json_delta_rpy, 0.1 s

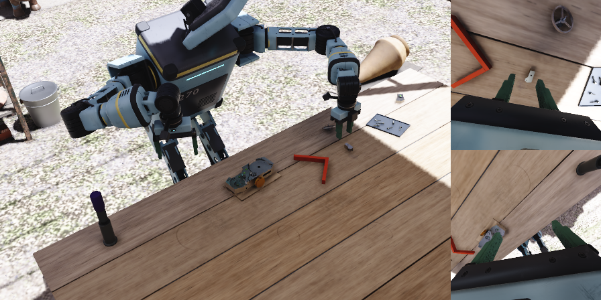R 465 -299 268, 0 1 -100, -51 -86 -1, 104. L 559 354 83, -1 0 -100, -3 100 0, 44. Base. Camera 1668 -842 1288, -67 40 -62, 57 82 -8

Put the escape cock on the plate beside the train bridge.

{"left": {"position": {"x": 0.8, "y": 5.1, "z": 0.0}, "rotation": {"roll": -0.2, "pitch": -0.4, "yaw": -1.3}}}
